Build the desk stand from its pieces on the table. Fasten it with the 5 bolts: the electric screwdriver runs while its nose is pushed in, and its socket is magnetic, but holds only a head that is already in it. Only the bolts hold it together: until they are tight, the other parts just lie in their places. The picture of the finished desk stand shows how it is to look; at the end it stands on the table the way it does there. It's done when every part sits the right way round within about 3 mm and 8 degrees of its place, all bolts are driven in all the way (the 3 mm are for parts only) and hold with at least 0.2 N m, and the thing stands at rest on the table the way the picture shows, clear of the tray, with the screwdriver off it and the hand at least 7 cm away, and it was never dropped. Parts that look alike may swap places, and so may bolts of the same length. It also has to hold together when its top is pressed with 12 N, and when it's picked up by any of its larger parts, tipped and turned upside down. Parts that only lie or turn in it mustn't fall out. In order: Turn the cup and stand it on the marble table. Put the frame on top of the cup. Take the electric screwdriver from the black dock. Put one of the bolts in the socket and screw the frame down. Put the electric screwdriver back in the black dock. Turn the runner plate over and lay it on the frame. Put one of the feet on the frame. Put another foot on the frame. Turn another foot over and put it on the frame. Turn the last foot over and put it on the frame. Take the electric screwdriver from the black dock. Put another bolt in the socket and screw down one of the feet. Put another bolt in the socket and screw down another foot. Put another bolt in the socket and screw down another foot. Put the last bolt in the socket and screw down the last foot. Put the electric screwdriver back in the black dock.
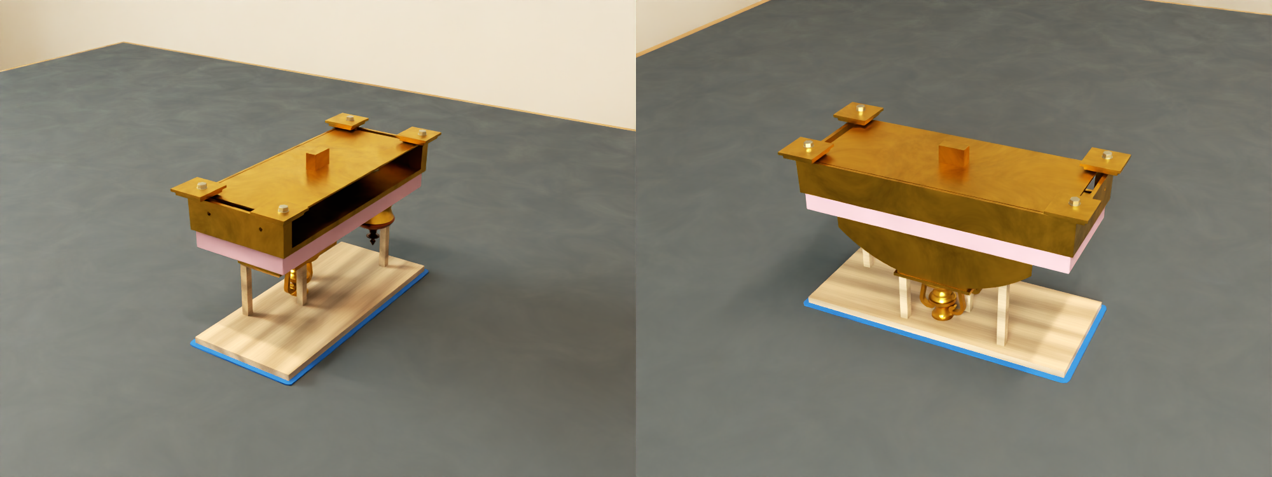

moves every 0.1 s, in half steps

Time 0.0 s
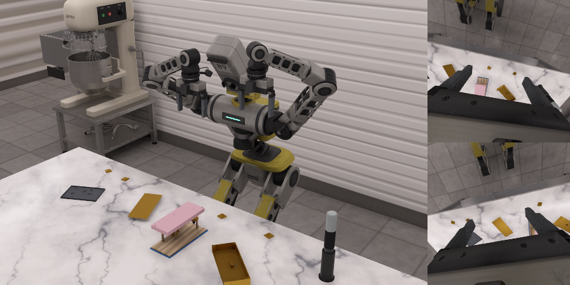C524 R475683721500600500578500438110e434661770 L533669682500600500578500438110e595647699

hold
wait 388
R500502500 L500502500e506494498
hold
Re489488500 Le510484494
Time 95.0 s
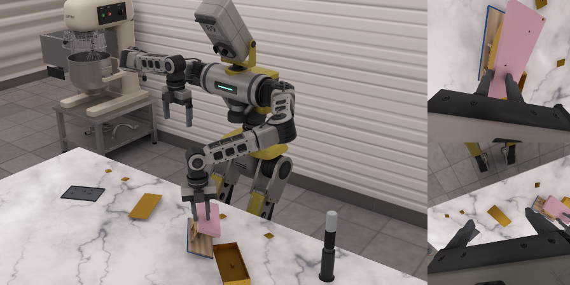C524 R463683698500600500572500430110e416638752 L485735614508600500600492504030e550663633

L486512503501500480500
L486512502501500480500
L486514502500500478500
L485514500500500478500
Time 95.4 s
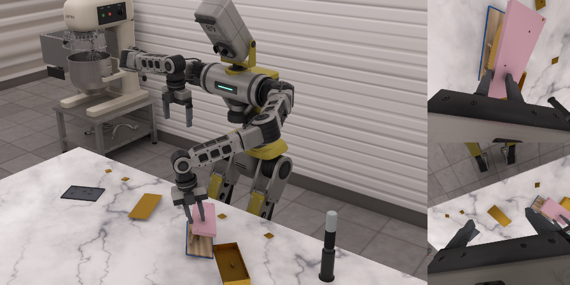C524 R463683698500600500572500430110e416638752 L481736614522598500598478504030e537664635

L487514501500500478500
L487512501500500478500
L490512502501500480500
L492512501500500483500
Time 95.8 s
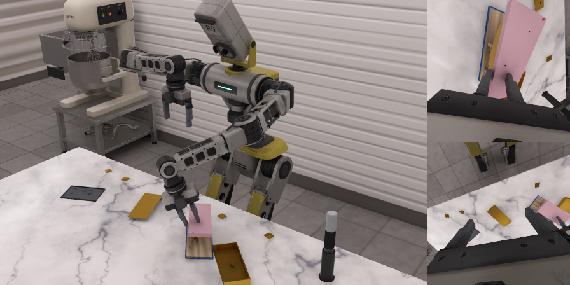C524 R463683698500600500572500430110e416638752 L478738614535594501594465504030e524668641

L494510502498500486500
L497508503499502487500
L499506503501502491500
L501504504500500494500
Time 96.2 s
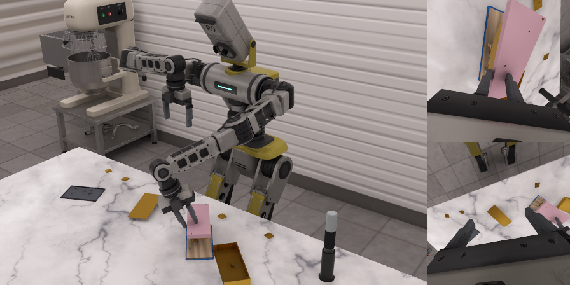C524 R463683698500600500572500430110e416638752 L476739614541591500591459503030e516670646

L501504502
L501504502
hold
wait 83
L499502503
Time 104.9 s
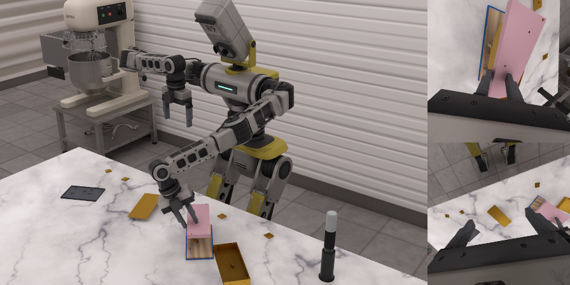C524 R463683698500600500572500430110e416638752 L476739614542591500591458504030e515671647

L494490502
L490478502501500502540
L493470503501500504540
L501472504500500506540
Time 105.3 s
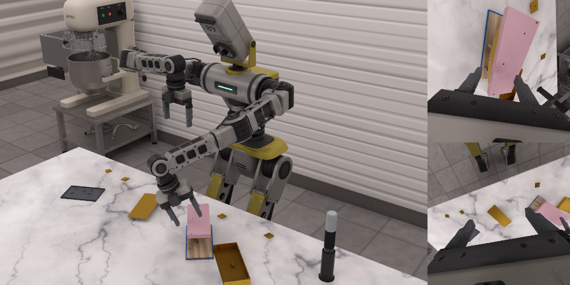C524 R463683698500600500572500430110e416638752 L475734615541591500591459503070e515669646

L510474509500500517530
L517476515500500528500
L520474518499500535500
L523472521499500539500
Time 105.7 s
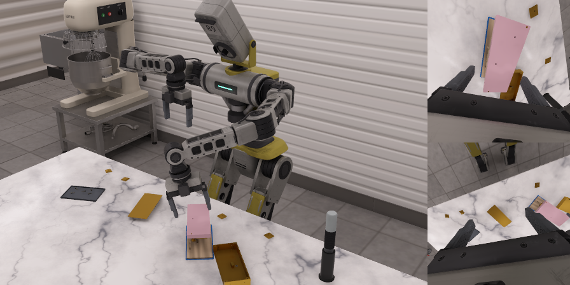C524 R463683698500600500572500430110e416638752 L479729618520598499598480503100e533662637

L524474523502500542500
L517492517502500532500
L510512509500500517500
L503518503
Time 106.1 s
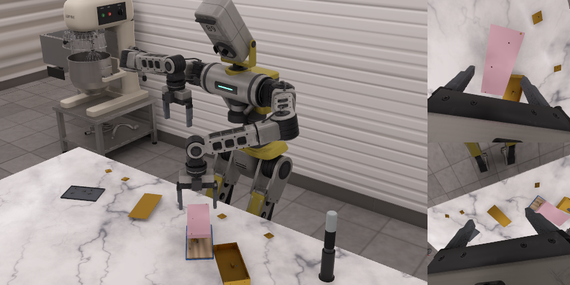C524 R463683698500600500572500430110e416638752 L482728621500600499600500503100e552661633

L503512501
L500506500
hold
L500502500
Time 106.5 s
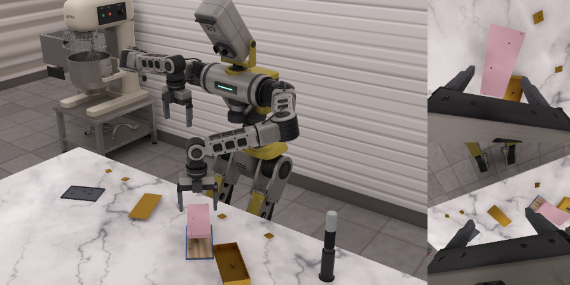C524 R463683698500600500572500430110e416638752 L482729621501600500600499503100e552661633

hold
hold
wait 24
L500504500
L499514498
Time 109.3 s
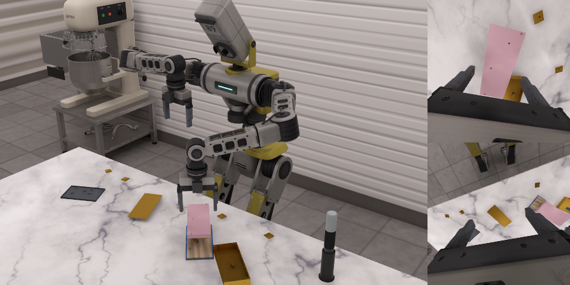C524 R463683698500600500572500430110e416638752 L482730621501600500600499503100e552662633

L497526499
L499538498
L500542500501498502500
L502532499
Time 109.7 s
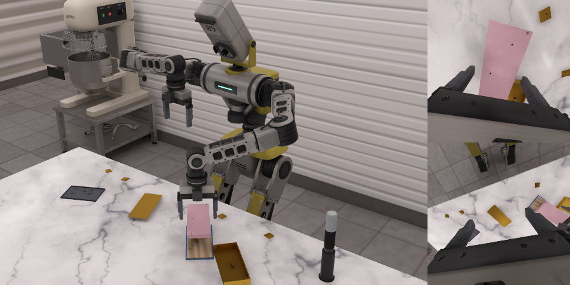C524 R463683698500600500572500430110e416638752 L482738621500600500600500504100e551665633

L502520499500500500500
L499512498
L500508500
L500504500
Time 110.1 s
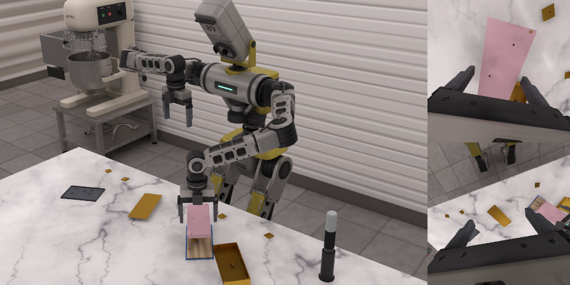C524 R463683698500600500572500430110e416638752 L482740620500600500600500503100e551666633

L500502500
L500502500500500500460
L500500500500500500460
L500500500500500500460
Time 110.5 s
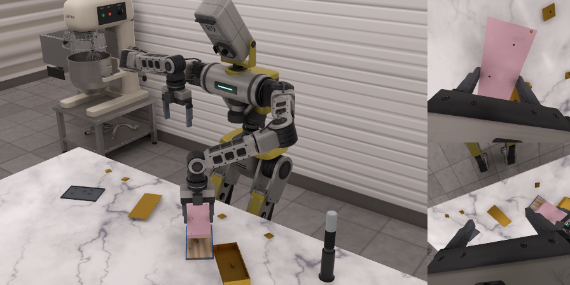C524 R463683698500600500572500430110e416638752 L482741620500600500600500503074e551667633

L500500500500500500490
L500500500500500500490
L500500500500500500490
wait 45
L501498502
L501486502
L501470502
L500444504500496500500
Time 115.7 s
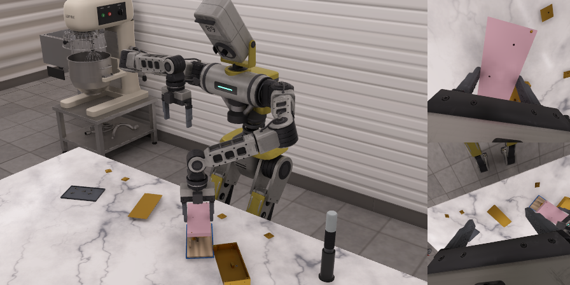C524 R463683698500600500572500430110e416638752 L483738621501600500600499504074e551666633

L500422506500490500500e508464499
Re500500500 L499436509499472503500
L500464517499454503500e508480499
L504490522500442500500
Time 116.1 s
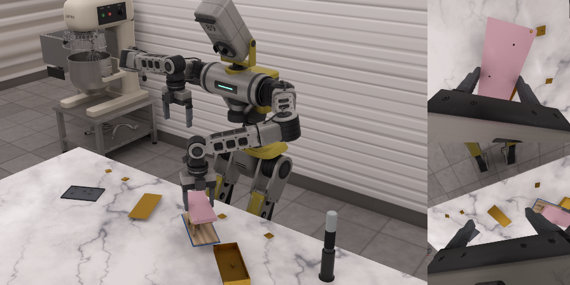C524 R463683698500600500572500430110e416638752 L483728623500600500596500529074e553661633

L502494521501438502500
L507506523502438499500
L504502522500438500500
L503502525500438500500
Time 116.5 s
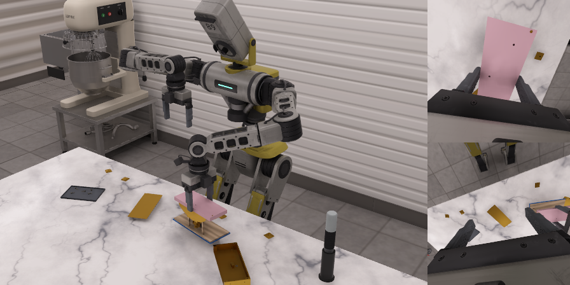C524 R463683698500600500572500430110e415637752 L484730628500600500571500570074e554661632

L503502525501438502500e504496500
Re503506501 L504502522501438502500
L502504521501440502500e502498499
L504514522502444499500
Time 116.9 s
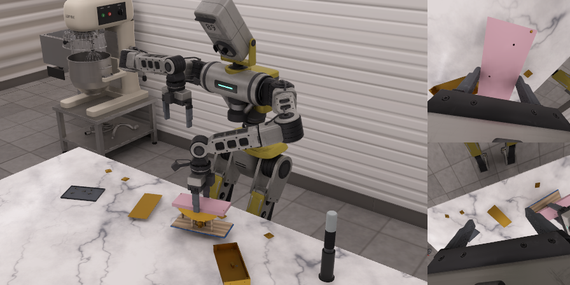C524 R463683698500600500572500430110e415638752 L484733633500600500533500595074e555662632

L500514517501452502500
L503528512500472500500
L501528502
L500522500
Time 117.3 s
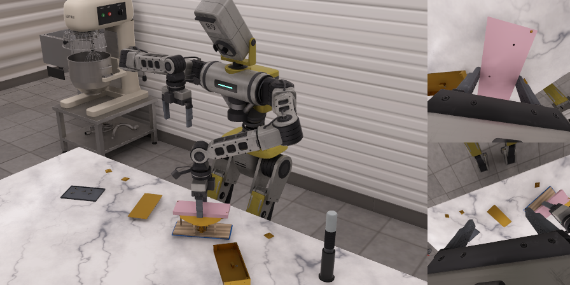C524 R463683698500600500572500430110e415638752 L485739635500600500515500599074e555664633

L500510500
L500504500
L502502499
L503502501
L503504501
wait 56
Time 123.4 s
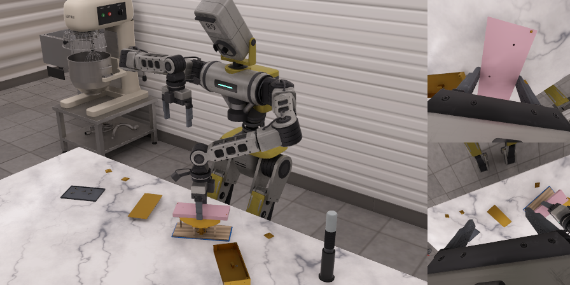C524 R463683698500600500572500430110e415638752 L485741635500600500516500599074e554665633

L503510501498500501526
hold
hold
hold
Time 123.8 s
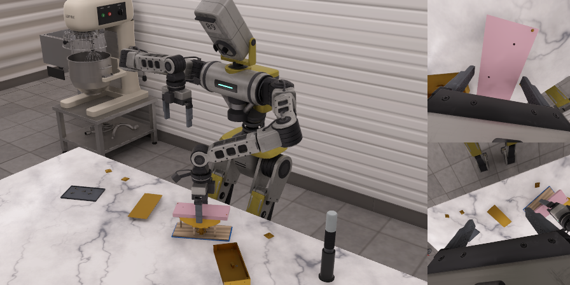C524 R463683698500600500572500430110e415638752 L485742635500600500516500599100e554666633

L500496500
L498484501
L497466499500498500500
L501448497500496500500
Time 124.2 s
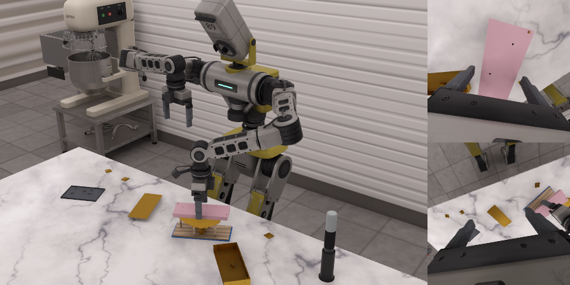C524 R463683698500600500572500430110e415638752 L485737634499600499515501599100e555664633

L506444489500488500500
L515458473502468499500
L523478456502452499500
L528498446500442500500
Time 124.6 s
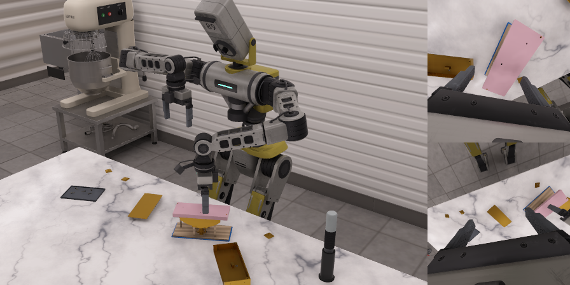C524 R463683698500600500572500430110e415638752 L488729628499600500488500599100e559661632

L530512441500438500460
L530518441500436500460
L529516443500436500460
L529514443499436498460
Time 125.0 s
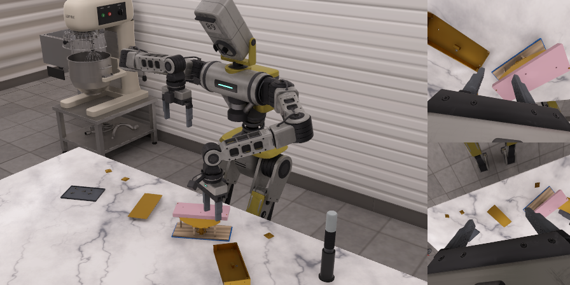C524 R463683698500600500572500430110e415638752 L495732615500600500443500582060e563662633

L528514441499436498500e506500500
L528514441500436500500
L529514443500436500500
L529514443500436500500
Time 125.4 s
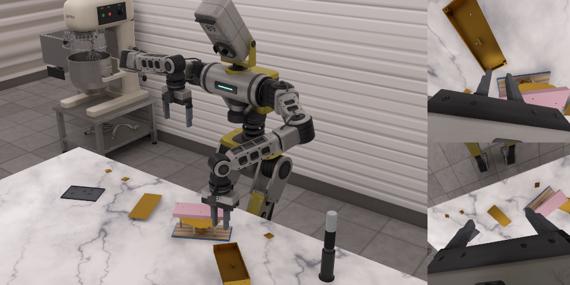C524 R463683698500600500572500430110e416638752 L501735602500600500411500546030e564663633

R500500500 L529516443497436499500
L529516443497436499500
L527518444500438500500
L524522447500444500500
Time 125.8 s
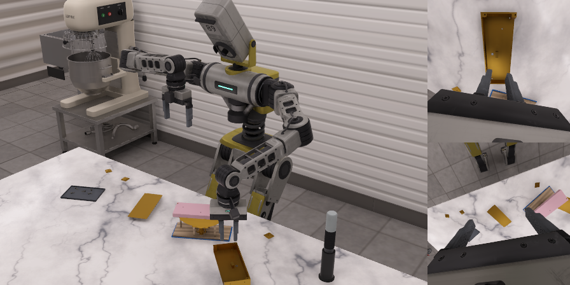C524 R463683698500600500572500430110e416638752 L507739590500600500400500500030e563666633

L521528457500454500500
L512530476498474501500
L505528491498490501500
L501520497
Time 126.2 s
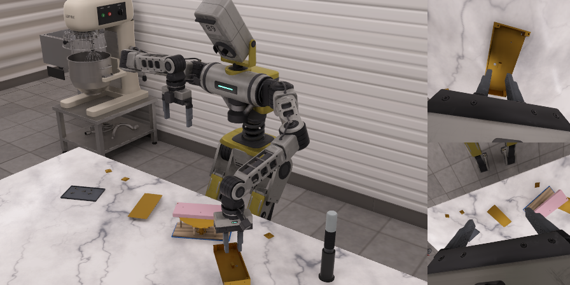C524 R463683698500600500572500430110e416638752 L510745585500600500402500482030e560669633

L500512500
L498506501
hold
hold
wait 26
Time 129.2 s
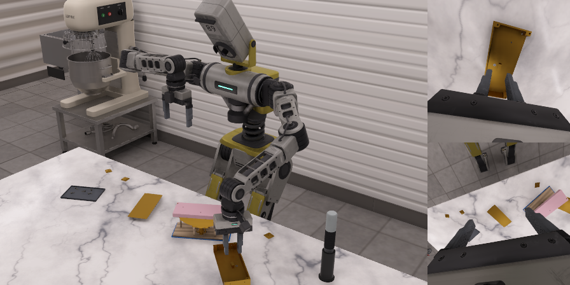C524 R463683698500600500572500430110e416638752 L509746585500600499402500482030e560670633

L500506500
L499518498
L497530499
L498542501
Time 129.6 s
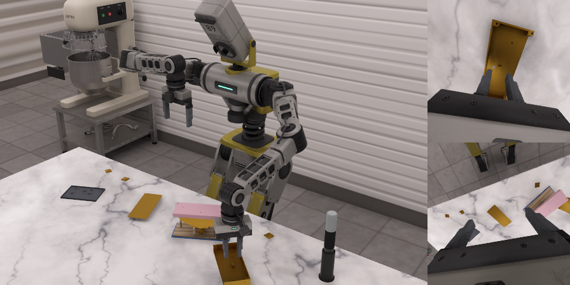C524 R463683698500600500572500430110e416638752 L509751585500600500402500482030e558672633

L499544503
L499538503
L500526500
L500514500
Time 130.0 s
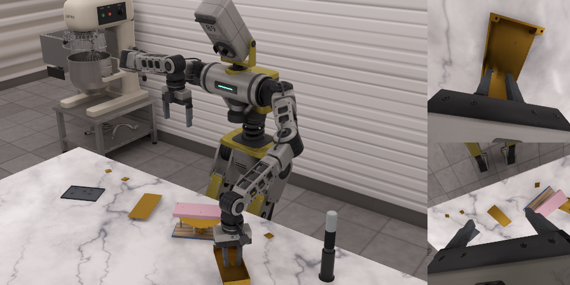C524 R463683698500600500572500430110e416638752 L509758586500600500402500482030e556676634

L500508500
hold
L499502498
L501500497502500499470
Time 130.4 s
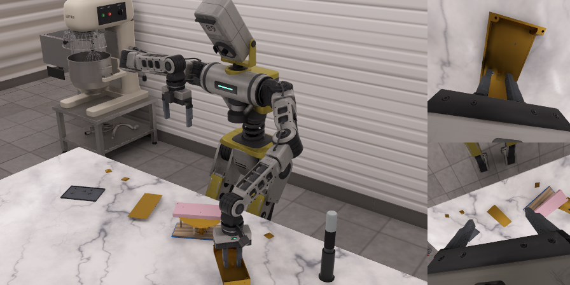C524 R463683698500600500572500430110e416638752 L509759585500600500402500483029e555677634

hold
hold
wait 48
L500498500
L500486500
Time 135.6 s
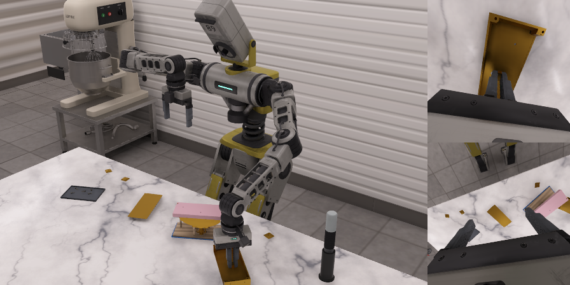C524 R463683698500600500572500430110e416638752 L509759585500600500402500483007e555677634

L500468500
L497444499498504501500
L496426501498512501500
L494416507500528500500
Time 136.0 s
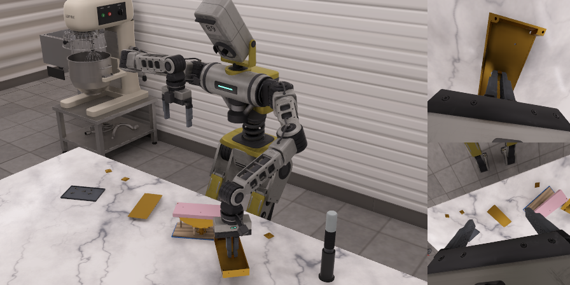C524 R463683698500600500572500430110e416638752 L509747586500600500401500489007e558672633

L490410513500544500500
L488408513500556500500
L488408513500560500500
L486412514500562500500
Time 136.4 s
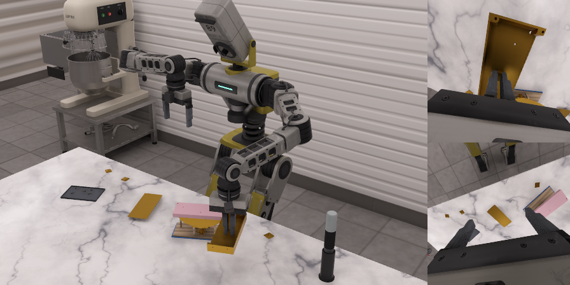C524 R463683698500600500572500430110e416638752 L506728589501600500405501531007e562664632

L483416517500562500500
L477428524500562500500
L468442532500562500500
L457460543500562500500
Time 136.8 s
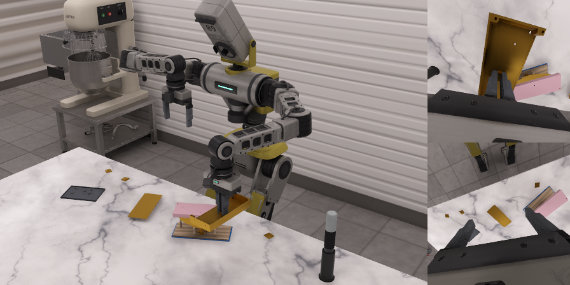C524 R463683698500600500572500430110e416638752 L501715594501600500430501571007e562658633

L449476551500562500500e478484500
L442492555500562500500
L441506558500562500500
L448524553501562502500
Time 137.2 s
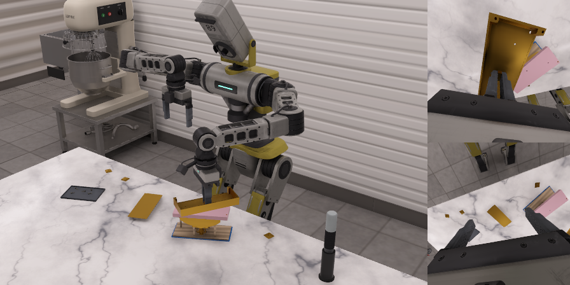C524 R463683698500600500572500430110e416638752 L489715606501600499471501596007e556657633

L458540545501560502500
L468552534500556500500
L476554527500548500500
L485544517500532500500
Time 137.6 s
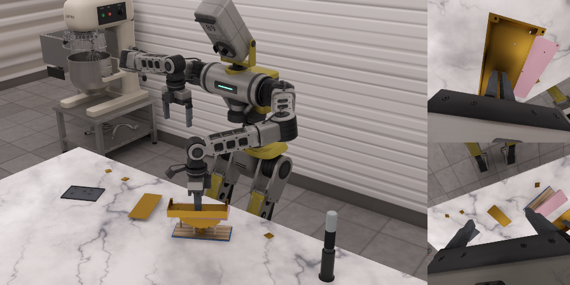C524 R463683698500600500572500430110e416638752 L482727613501600500510500599007e551661633

L491530510501516502500
L497516503501506502500
L500508500500502500500
L500502500
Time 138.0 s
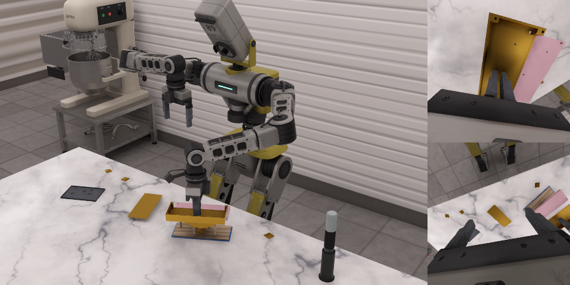C524 R463683698500600500572500430110e416638752 L482731614501600500515500599007e550664633

L500500500
hold
hold
hold
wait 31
